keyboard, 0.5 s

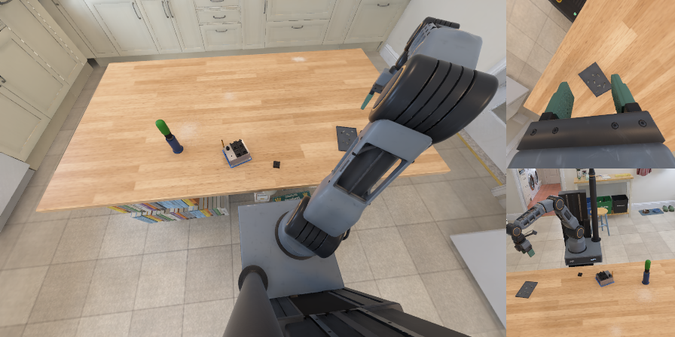R 402 396 432, -15 97 -21, -83 0 56, 62. Base. Camera 654, 0 88 47, 100 0 0

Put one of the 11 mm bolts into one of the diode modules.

> a7 w4 q1 B 0 0 0.2
